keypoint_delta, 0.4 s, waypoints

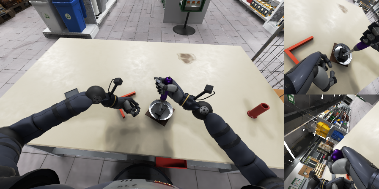R 43 369 336, -99 -16 -1, -2 5 100, 0, tips 34 60 105, 20 36 72, 6 35 71, -9 32 64, -22 31 61. L -15 520 277, 70 51 -49, -19 -53 -83, 4, tips 18 -34 106, 18 -61 107, 7 -44 74, -10 -40 66, -22 -40 60. Base. Camera 1359, 0 80 60, 100 0 0

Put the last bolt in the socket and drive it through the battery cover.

R499501500500500500500500500t500514491i502508479m501508480r499509489l499511489 L500500500501502503499497496t500500500i500501500m500500500r500500499l500500500 B500500500
